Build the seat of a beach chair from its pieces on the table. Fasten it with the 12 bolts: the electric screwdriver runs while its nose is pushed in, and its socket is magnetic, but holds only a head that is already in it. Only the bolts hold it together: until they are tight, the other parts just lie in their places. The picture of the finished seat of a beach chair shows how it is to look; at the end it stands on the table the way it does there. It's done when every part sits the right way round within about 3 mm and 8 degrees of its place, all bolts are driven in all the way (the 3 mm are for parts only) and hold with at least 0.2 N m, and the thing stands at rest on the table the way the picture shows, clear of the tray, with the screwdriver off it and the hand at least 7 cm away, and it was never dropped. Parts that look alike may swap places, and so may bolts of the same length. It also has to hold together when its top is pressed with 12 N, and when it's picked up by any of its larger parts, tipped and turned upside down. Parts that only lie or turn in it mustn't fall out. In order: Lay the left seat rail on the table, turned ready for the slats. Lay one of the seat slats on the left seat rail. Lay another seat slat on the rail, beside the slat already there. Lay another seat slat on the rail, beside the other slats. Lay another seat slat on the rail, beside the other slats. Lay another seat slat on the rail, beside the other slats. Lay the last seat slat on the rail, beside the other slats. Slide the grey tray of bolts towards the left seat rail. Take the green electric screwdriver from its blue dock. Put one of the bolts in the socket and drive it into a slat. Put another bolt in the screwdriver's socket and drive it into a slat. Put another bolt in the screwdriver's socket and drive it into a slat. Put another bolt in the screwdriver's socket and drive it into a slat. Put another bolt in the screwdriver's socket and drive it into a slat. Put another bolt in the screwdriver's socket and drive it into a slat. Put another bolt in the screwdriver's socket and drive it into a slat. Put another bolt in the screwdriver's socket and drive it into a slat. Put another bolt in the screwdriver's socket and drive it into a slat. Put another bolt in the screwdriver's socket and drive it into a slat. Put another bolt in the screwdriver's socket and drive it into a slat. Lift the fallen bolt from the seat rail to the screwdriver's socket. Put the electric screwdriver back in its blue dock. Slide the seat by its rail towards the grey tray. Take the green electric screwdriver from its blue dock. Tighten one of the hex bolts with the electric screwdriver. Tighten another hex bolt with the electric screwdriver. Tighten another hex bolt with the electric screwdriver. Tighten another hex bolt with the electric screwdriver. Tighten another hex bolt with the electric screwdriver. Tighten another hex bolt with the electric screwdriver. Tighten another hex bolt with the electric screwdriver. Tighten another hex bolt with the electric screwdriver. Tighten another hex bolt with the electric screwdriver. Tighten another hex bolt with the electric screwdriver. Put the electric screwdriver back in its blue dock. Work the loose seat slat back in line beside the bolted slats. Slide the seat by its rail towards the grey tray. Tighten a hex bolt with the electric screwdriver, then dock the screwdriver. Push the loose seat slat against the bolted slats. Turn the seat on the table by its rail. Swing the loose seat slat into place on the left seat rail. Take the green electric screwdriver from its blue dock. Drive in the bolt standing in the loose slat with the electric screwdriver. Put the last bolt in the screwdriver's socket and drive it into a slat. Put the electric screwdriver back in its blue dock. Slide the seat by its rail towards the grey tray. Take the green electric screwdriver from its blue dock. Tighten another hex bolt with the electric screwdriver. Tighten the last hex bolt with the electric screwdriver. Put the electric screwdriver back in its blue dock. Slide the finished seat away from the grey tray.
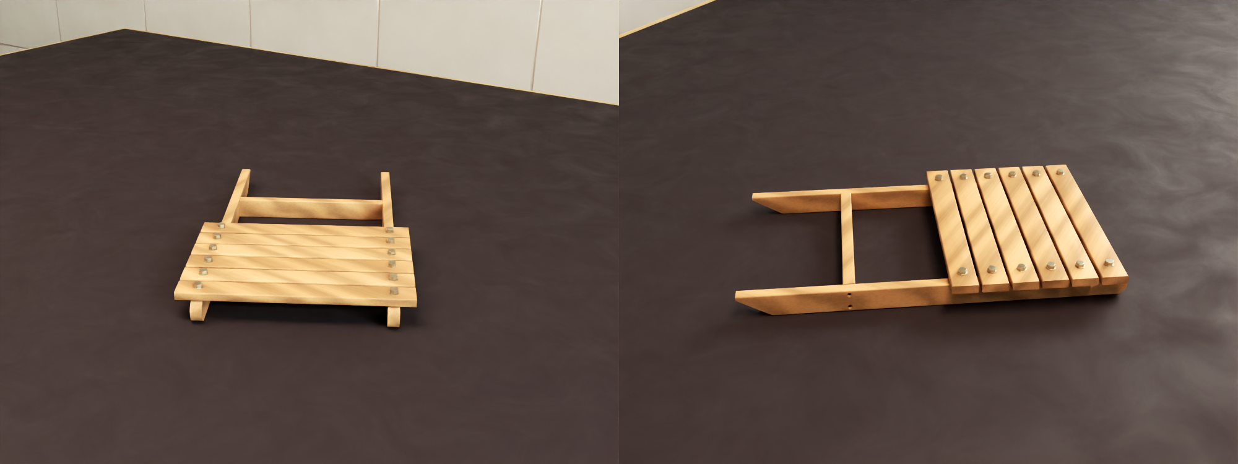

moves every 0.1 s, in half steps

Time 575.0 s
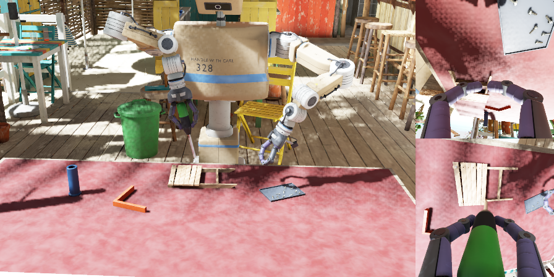C522 R481649647521597491598479496028t500478646i500522647e419560668 L553685641452587503513511401007t500512630i500489630e629604668

R569466504513498502500 L536502491454592476500t500499500i500501500
R551474505507500500500 L534504492458596476500i500503499
R537482504504500500500 L535506493464596477500t500497498i500506497e474468476
R521488504 L535508493468598477500t500500501i500500501
L539512491470600476500t500500501i500498501
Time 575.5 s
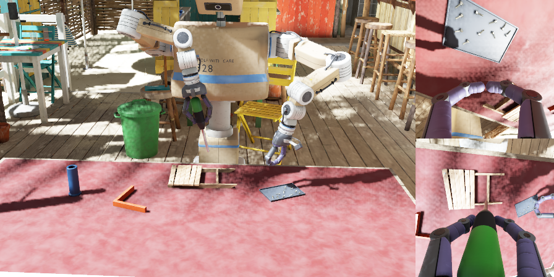C522 R494644647520598499598480495028t500478646i500522647e432558666 L564688638473596502433483428001t500510629i500492629e624596662

L537518492477600476500
L537524492482600476500
L534530494486594476500
L530534496490584478500
L524534498493568483500
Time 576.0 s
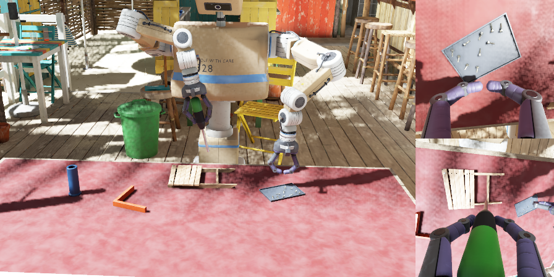C522 R494644647520598499598480495028t500478646i500522647e431558666 L575697635496600501401496513005t500511630i500489631e616594658

L516530500496548489500
L512526500499526494500
L511526498
L507520500
hold
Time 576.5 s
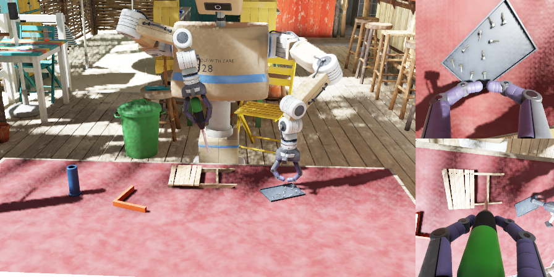C522 R494644647520598499598480495028t500478646i500522647e431558666 L578704635500600500404500529005t500511630i500489631e613597657

hold
hold
hold
hold
hold
hold
hold
hold
hold
hold
hold
hold
hold
hold
hold
hold
hold
hold
hold
hold
hold
hold
hold
hold
hold
hold
hold
hold
hold
hold
hold
hold
hold
hold
hold
hold
hold
hold
hold
hold
hold
hold
hold
hold
hold
hold
hold
hold
hold
hold
hold
hold
hold
hold
hold
hold
hold
hold
hold
hold
hold
hold
hold
hold
hold
hold
hold
hold
hold
hold
hold
hold
hold
hold
hold
hold
hold
hold
hold
hold
hold
hold
hold
hold
hold
hold
hold
hold
hold
hold
hold
hold
hold
hold
hold
hold
hold
hold
hold
hold
hold
hold
hold
hold
hold
hold
hold
hold
hold
hold
hold
hold
hold
hold
hold
hold
hold
hold
Ri500459475
hold
hold
hold
Ri500459476
hold
hold
hold
hold
hold
hold
hold
hold
hold
hold
hold
hold
hold
hold
hold
hold
hold
hold
hold
hold
hold
hold
hold
hold
hold
hold
hold
hold
hold
hold
hold
hold
hold
hold
hold
hold
hold
hold
hold
hold
hold
hold
hold
hold
hold
hold
hold
Rt500526489
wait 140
Ri500459475
hold
hold
hold
hold
hold
hold
hold
hold
hold
hold
hold
hold
hold
hold
hold
hold
hold
hold
hold
hold
hold
hold
hold
hold
hold
L498500501
L498510501500502500500
L498520501
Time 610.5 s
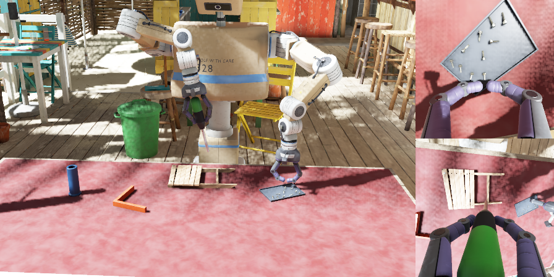C522 R494644647520598499598480495028t500477646i500522646e431558666 L578705635500600500404500529005t500511630i500489631e612598657

L500522500
L498516501
L499508503
hold
hold
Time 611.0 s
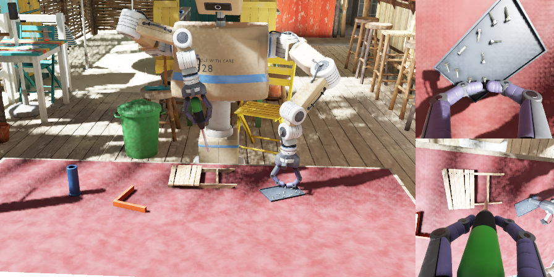C522 R494644647520598499598480495028t500477646i500522646e431558666 L578709634500600500405500530005t500511630i500489631e611601657

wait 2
L498498501
L498502501
L499504503
L499502503
L499502503
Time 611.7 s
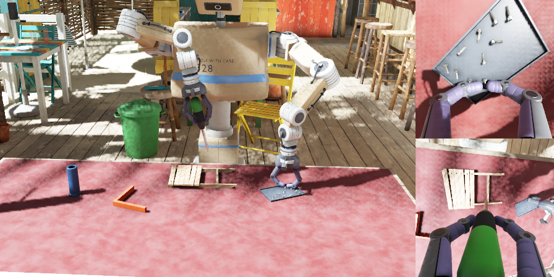C522 R494644647520598499598480495028t500477646i500522646e431558666 L578710634500600500405500530005t500511630i500489631e611602657

L499504503
hold
hold
hold
hold
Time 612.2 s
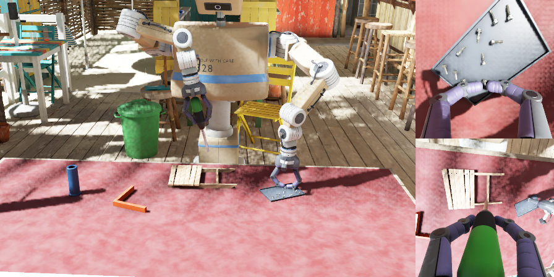C522 R494644647520598499598480495028t500477646i500522646e431558666 L578710634500600500405500530005t500511630i500489630e611602657

Lt500501500
Lt500495500i500505500
hold
L499500503
Lt500501500i500501500
Lt500499498i500504497
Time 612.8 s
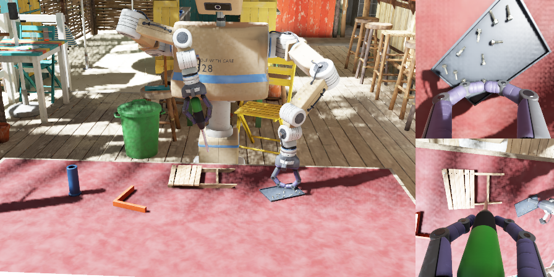C522 R494644647520598499598480495028t500477646i500522646e431558666 L578711634500600500405500530000t500507630i500492630e611602657

Lt500498498i500505497
Li500504498
L499498503i500505498
Lt500497499
Lt500496498i500506497
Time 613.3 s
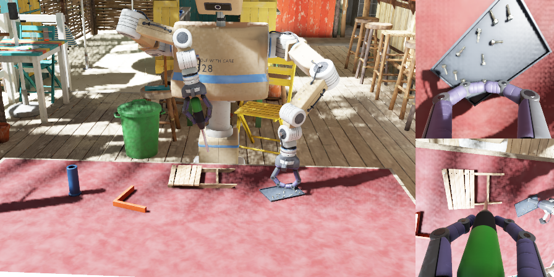C522 R494644647520598499598480495028t500477646i500522646e431558666 L578711634500600500405500530000t500507629i500493629e610602657

Li500507497
Lt500495497i500508496
hold
Lt500494497i500509495
Li500510495
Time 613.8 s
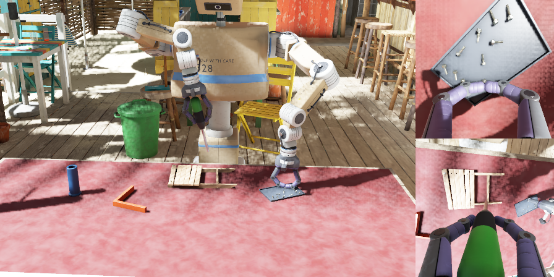C522 R494644647520598499598480495028t500477646i500522646e431558666 L578711634500600500405500530000t500507629i500493630e610602657

Lt500493496i500511494
Li500512493
L498484504
L493462504t500492495i500513492
L489452504499492503500
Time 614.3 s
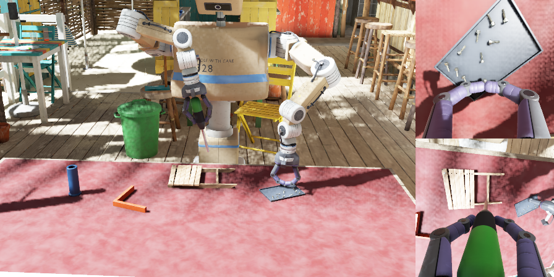C522 R494644647520598499598480495028t500477646i500522646e431558666 L577706634500600500404500529000t500507629i500494630e611600657

L488454503500478504500t500492495
L482460506503456510500t500491494i500514491
L474458508506436518500i500515490
L470456508509422520500
L466454508513412523500t500490493i500516489
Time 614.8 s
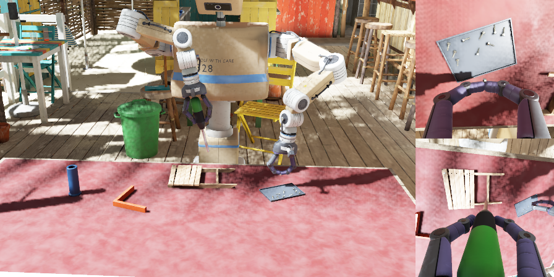C522 R494644647520598499598480495028t500477646i500522646e431558666 L571696636487599501403487478000t500506629i500494630e618597659

L461458509519404526500
L462466510524402525500e529508518
R499496503 L462474510528404525500
L459476510533406525500
L458478511537408525500t500492495i500513491
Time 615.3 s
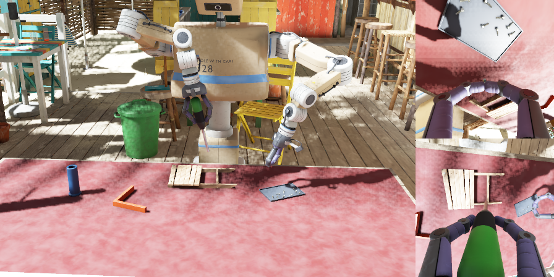C522 R495644647520598499598480495028t500477646i500522646e431558666 L560688638463593502459486410000t500506629i500494630e626600664

L459482510542408524500t500495497i500510494
L461488509545412522500t500497498i500506496
L459492510549414525500t500498499i500504498
L459494510552416523500i500505497
L461496509558418524500t500497498i500506497
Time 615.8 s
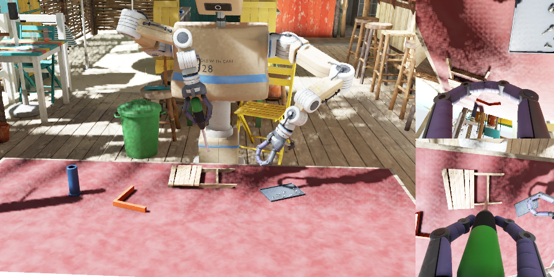C522 R495644647520598499598480495028t500477646i500522646e431558666 L549685640442582503534528410000t500507630i500494630e630608669

L461496509561422522500t500496497i500507496
L461496509564424523500t500495497i500508495e497532515
L461496509569426523500
L461496509571430523500t500494496i500509494
L459496510576434523500i500510494
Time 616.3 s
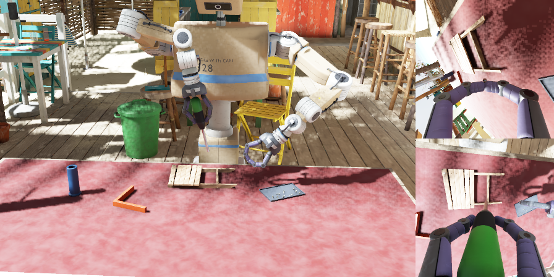C522 R495644647520598499598480495028t500477646i500522646e431558665 L539685641424565504563575479000t500506630i500494630e630617674

L456496512578438522500t500493496i500511493
L455496510579442521500
L455496510582446522500t500492495i500512492
L453496511586450522500t500494496i500510494
L450498513588452521500t500497498i500506497
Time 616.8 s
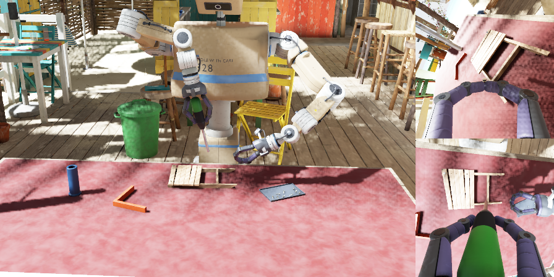C522 R495644647520598499598480495028t500477646i500522646e431558665 L527684643411545505538567564000t500506630i500494630e624629679

L447500512588458521500i500505497
L444502511588462521500
L444502511580470518500e456538507
L447502512569476516500i500506497
L454504508548484511500t500496498i500507496
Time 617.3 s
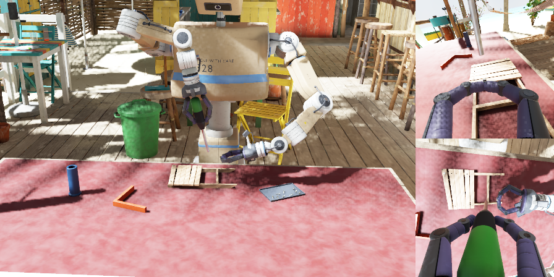C522 R495644647520598499598480495028t500477646i500522646e432558666 L513685645404527505508509599000t500506630i500494630e614640682

L457504506529492506500t500496497i500508495
L461504504513496502500t500495497
L464504502i500509494
L473502502t500494496i500510494
Li500511493
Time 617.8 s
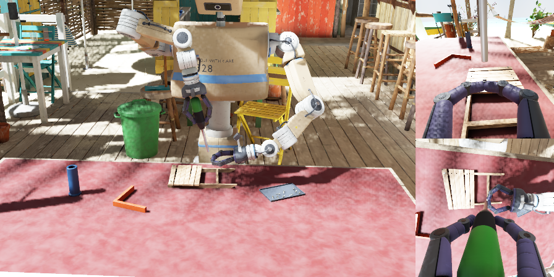C522 R494644647520598499598480495028t500477646i500522646e432558666 L504686646403524505505500600000t500506630i500494630e606643682

L498498504t500493495
Li500512492
Lt500492495
Lt500495497i500509495
Lt500497498i500505497
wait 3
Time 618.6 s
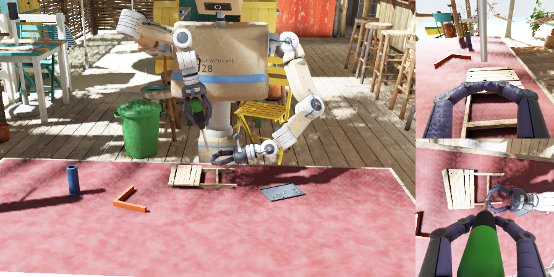C522 R494644647520598499598480495028t500477646i500522646e431558666 L504686646403525505505500600000t500506630i500494631e606644682

Lt500496498i500506496
Lt500496497i500507495
Lt500495497i500508495
Li500509495
Lt500494496i500509494
Li500510493
Ri500459476 Lt500493496i500511493
Lt500493495i500512492
Lt500492495
Li500513491
Lt500493496i500511493
Lt500496498i500507496
R502504503 Lt500497498i500506497
R506516503
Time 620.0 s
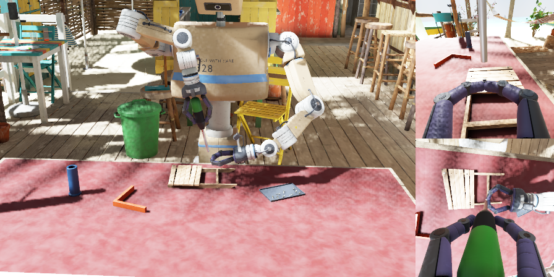C522 R495645647520598499598480495028t500477646i500522647e432558665 L504686646403525505505500600000t500506630i500494631e606644682

R510522501e514512492 Li500506496
R507520500 Li500507496
R503510501 Lt500496497i500508495
Lt500495497
R500496504 L499496503i500509494
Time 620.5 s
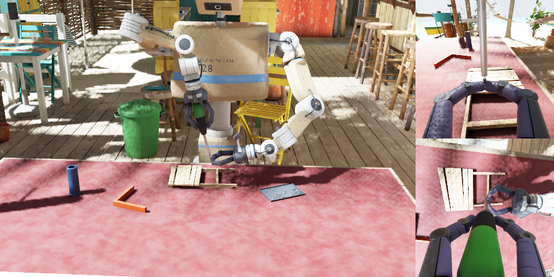C522 R496649647520598499598480495028t500477646i500522646e434561664 L504686646403525505505500600000t500506630i500494631e606644682

Lt500494496i500510494
Li500511493
Li500509494
Lt500497498i500505497
hold
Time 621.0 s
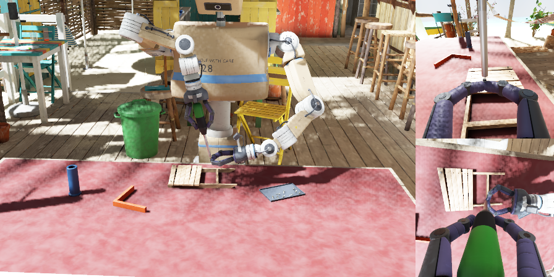C522 R496649647520598499598480495028t500477646i500522647e434561664 L504686646403525505505500600000t500506630i500494631e606644682

hold
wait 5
R501500502
R501502502
R501502502
R501502502
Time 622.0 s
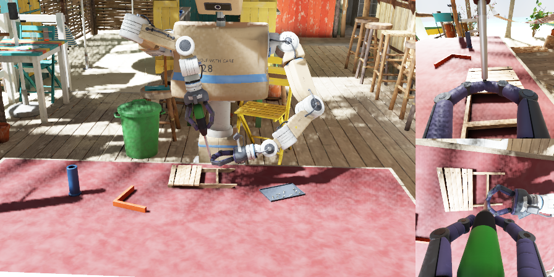C522 R497650647520598499598480495028t500477646i500522646e434562664 L504686646403525505505500600000t500506630i500494631e606644682

R501502502
R501502502
hold
R499500503
R499502503 Li500506496
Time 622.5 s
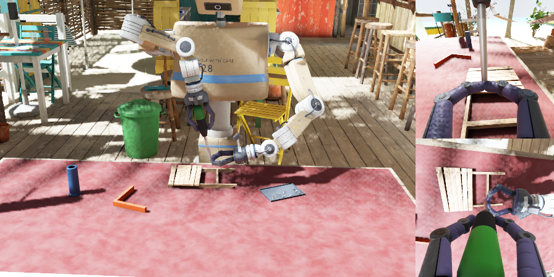C522 R497652647520598499598480495028t500478646i500522646e435562663 L504687646403525505505500600000t500506630i500494631e606644682

hold
R500504504 L498494501
R500504504
R502504503
hold
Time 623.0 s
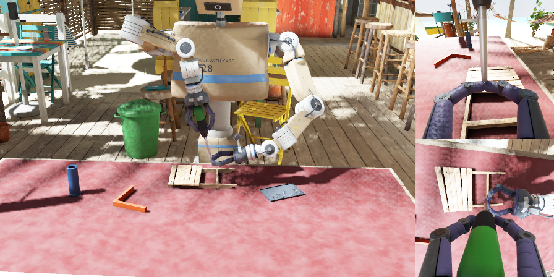C522 R497652647520598498598480495028t500477646i500522646e435563663 L504687646403525505505500600000t500506630i500494631e605643682

R500502504
hold
hold
Lt500496498i500507496
R499498503 Li500508495
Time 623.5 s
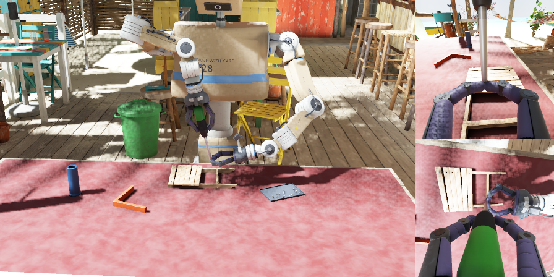C522 R497652647520598498598480495028t500478646i500522646e435563663 L504687646403525505505500600000t500507630i500493631e605643682

R499494503 Lt500495497i500509494
R498494504 Lt500494496i500510493
R498496504
Lt500493496i500511492
Li500512492
Lt500492495i500513491
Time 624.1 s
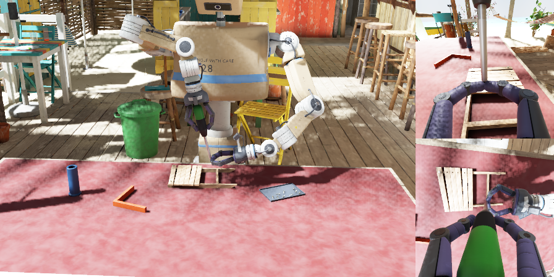C522 R497652647520598498598480495028t500478646i500522646e434562663 L504686646403524505505500600000t500506630i500493631e605643682

hold
Li500514490
Lt500491494i500515489
Lt500493495i500513491
Lt500494496i500511493
Lt500495497i500509494
Lt500496497
Lt500496498i500508495
Li500507495
R499496503 Lt500497498i500506496
R499494503
R499490503
R499488503
R498486504
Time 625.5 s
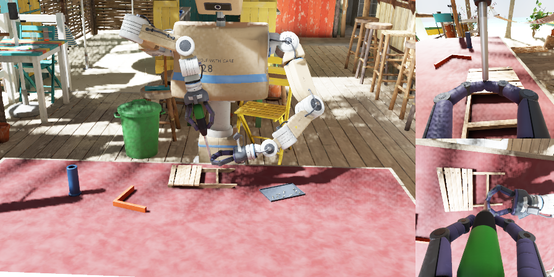C522 R497650647520598499598480495028t500477646i500522646e434562664 L504686646403524505505500600000t500507630i500493631e606643682

R497490502
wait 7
Lt500495497i500509494
hold
hold
hold
hold
hold
hold
R499492503
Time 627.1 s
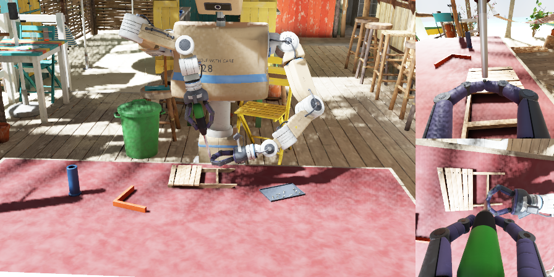C522 R496650647520598499598480495028t500477646i500522646e434561664 L504686646403525505505500600000t500507630i500493631e606643682

R495480503
R491468505
R491466505 L499498503
R493472504
hold
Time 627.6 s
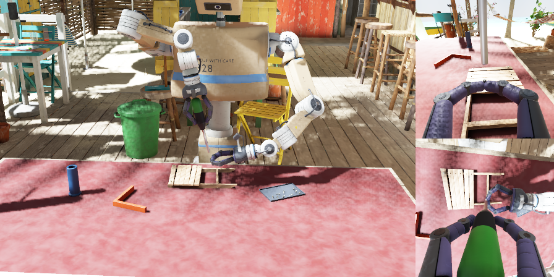C522 R495644647520598498598480495028t500477646i500522646e432558665 L504686646403525505505500600000t500507630i500493631e605643682

R498492504
hold
hold
hold
hold
hold
hold
hold
hold
hold
Li500510493
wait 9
R501500502
R503512498
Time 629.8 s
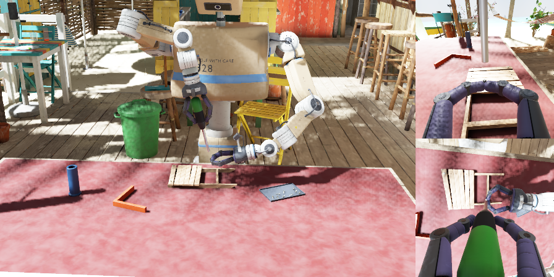C522 R495644647520598499598480495028t500477646i500522646e432558665 L504686646403525505505500600000t500507630i500494631e605643682

R505524497
R506524499e511514491
R505516501
R502506503
L499496503
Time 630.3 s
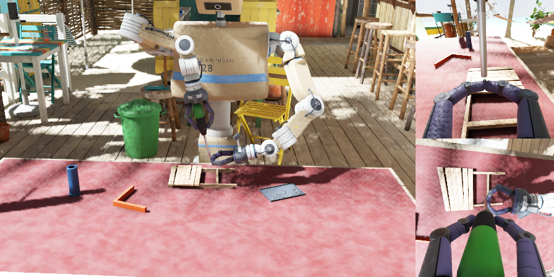C522 R496650647520598499598480495028t500477646i500522646e434561664 L504686646403525505505500600000t500507630i500494631e605643682

hold
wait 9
R499498503
hold
R499500503
R499502503
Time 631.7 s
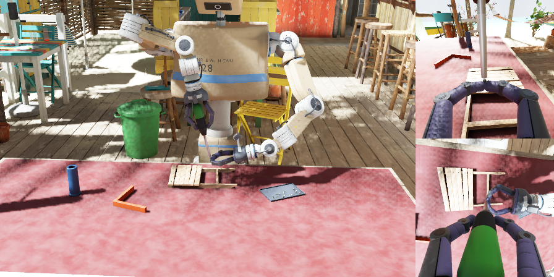C522 R496650647520598499598480495028t500477646i500522646e434561664 L504686646403525505505500600000t500507630i500494631e605643682

R502504503
R502502503
R501500502
R499502503
R500502504
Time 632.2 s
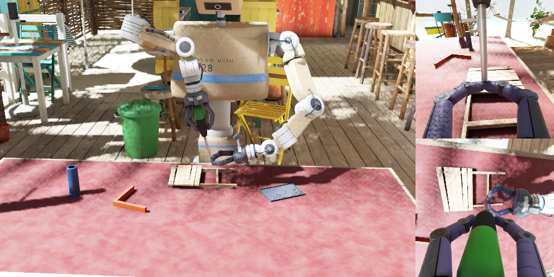C522 R497652647520598499598480495028t500478646i500522646e434563663 L504687646403525504505500600000t500507630i500493631e605643682

R500504504
R501504502
R501504502
hold
hold
